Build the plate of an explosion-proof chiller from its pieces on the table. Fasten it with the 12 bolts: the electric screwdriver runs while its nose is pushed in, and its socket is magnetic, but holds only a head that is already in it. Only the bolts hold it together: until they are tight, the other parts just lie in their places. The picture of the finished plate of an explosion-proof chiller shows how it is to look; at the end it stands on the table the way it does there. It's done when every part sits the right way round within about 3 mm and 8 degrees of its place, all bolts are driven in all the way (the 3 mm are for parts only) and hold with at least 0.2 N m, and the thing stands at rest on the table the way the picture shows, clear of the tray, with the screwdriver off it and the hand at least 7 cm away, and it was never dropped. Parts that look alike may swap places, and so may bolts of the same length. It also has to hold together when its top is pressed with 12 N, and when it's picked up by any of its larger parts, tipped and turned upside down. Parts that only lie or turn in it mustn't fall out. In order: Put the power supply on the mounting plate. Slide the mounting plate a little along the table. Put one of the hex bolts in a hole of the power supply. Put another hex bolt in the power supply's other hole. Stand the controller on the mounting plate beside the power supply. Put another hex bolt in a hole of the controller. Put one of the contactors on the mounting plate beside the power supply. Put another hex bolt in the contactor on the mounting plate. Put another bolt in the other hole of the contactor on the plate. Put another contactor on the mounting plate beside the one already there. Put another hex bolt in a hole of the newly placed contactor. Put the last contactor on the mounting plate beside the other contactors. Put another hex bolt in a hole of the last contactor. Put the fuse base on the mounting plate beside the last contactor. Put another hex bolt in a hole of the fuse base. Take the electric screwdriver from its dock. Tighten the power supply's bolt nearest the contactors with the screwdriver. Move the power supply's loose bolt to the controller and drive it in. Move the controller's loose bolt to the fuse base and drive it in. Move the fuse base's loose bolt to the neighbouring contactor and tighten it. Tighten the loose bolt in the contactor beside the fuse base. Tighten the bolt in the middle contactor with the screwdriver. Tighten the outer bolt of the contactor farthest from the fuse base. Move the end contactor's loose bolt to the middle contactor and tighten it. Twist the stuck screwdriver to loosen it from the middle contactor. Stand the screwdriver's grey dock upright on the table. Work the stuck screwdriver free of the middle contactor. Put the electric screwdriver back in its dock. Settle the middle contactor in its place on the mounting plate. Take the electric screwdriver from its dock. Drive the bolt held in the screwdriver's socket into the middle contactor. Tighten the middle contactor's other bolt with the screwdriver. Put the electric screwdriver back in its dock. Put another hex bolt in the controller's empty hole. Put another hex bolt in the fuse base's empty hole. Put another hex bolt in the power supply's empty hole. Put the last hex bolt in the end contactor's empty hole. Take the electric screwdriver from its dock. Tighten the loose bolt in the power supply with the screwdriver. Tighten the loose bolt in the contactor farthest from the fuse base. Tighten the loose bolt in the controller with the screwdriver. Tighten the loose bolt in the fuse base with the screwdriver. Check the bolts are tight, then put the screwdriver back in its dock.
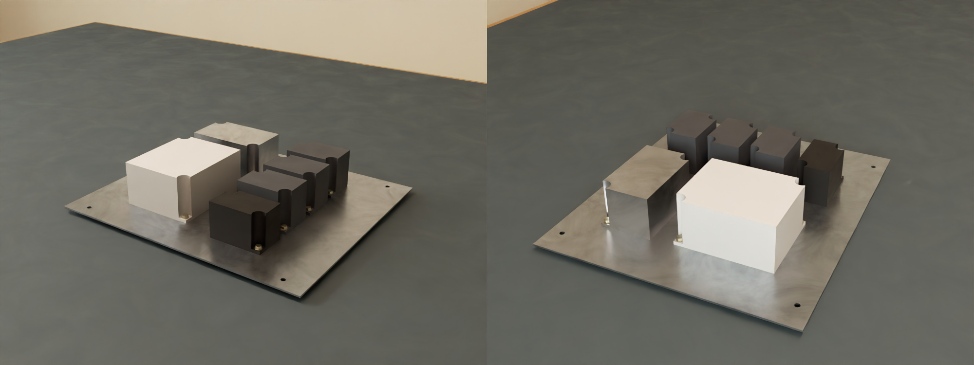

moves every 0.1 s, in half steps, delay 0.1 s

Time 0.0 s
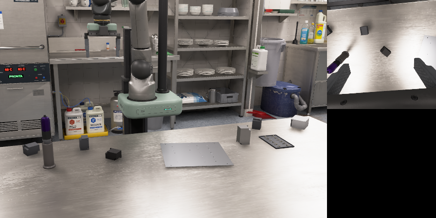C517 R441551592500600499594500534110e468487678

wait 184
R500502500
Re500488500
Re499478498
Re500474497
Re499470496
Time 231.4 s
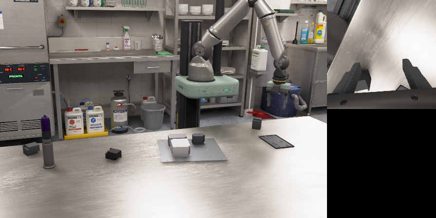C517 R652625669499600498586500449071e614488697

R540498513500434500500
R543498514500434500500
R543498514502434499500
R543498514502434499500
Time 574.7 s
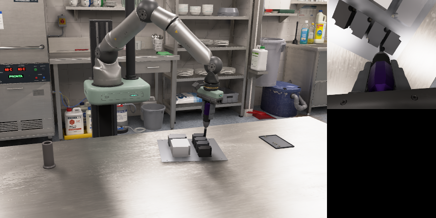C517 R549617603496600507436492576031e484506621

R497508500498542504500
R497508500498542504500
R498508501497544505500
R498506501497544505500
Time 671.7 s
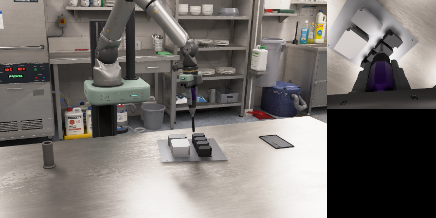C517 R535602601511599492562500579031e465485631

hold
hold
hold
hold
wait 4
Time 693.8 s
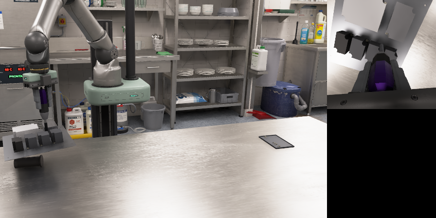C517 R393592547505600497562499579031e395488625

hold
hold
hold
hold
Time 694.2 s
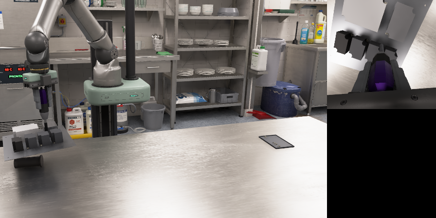C517 R393592547505600497562499578031e395488625

hold
hold
hold
hold
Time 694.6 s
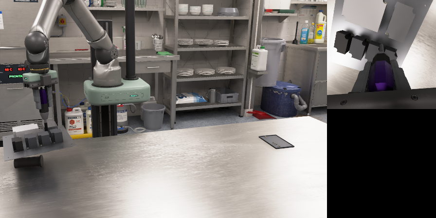C517 R393592547505600497562499578031e395488625

hold
hold
hold
hold
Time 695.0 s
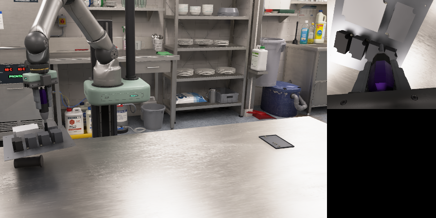C517 R393592547505600497562499578031e395488625

hold
hold
hold
hold
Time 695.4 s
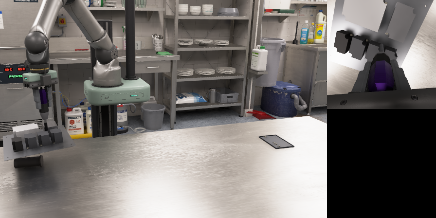C517 R393592547505600497562499578031e395488625

hold
hold
hold
hold
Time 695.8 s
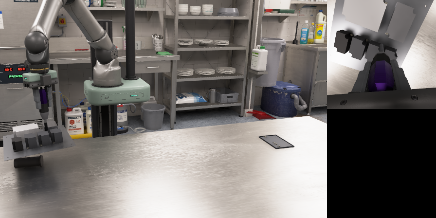C517 R393592547505600498562499578031e395488625

hold
hold
hold
hold
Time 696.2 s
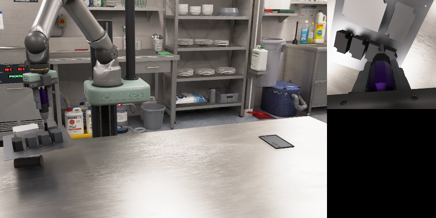C517 R393592547505600497562499578031e395488625

hold
hold
hold
hold
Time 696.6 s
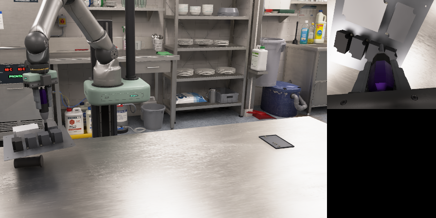C517 R393592547505600497562499579031e395488625

hold
hold
hold
hold
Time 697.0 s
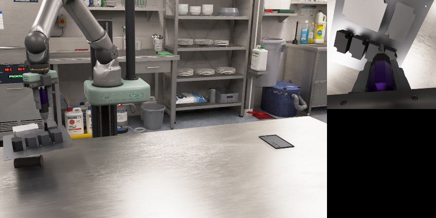C517 R393592547505600497562499578031e395488625

hold
hold
R500486503
R505484503
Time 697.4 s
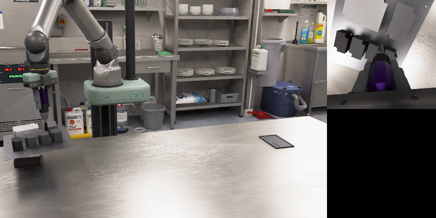C517 R393592547505600497562499578031e395488625

R511484507
R516486507
R516486507
R521486509
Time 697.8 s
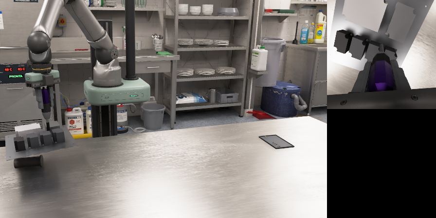C517 R395592547505600497562499579031e397487625

R525486511
R529486512502500506500
R532488513
R534488513502500506500
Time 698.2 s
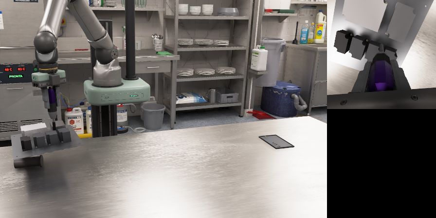C517 R401592549505600497562499578031e399485626

R539486515504500507500
R543484516
R545484517502500506500
R548484517504500507500
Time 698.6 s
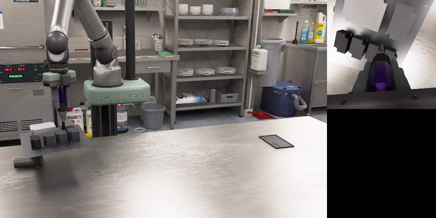C517 R410592551503600497562500578031e404483627

R551486520
R554486520502500509500
R554488520
R552488519504498507500
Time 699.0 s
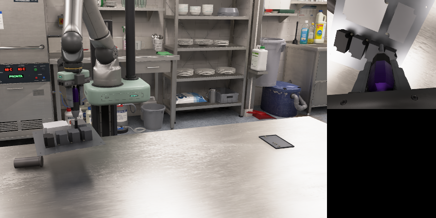C517 R421592555501600497562502578031e410480628

R555486522504498507500e527492504
R556486523502500509500
R558488522504500507500
R556492520
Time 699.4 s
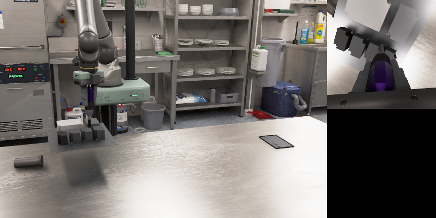C517 R434592559498600497562503579031e416479629

R554496520
R552498521
R556500523504500507500
R556504523
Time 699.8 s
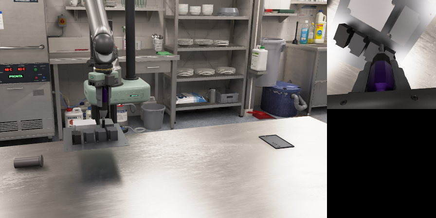C517 R447594563498600497562503579031e421478628

R555508522
R552510521
R552512521
R554514520
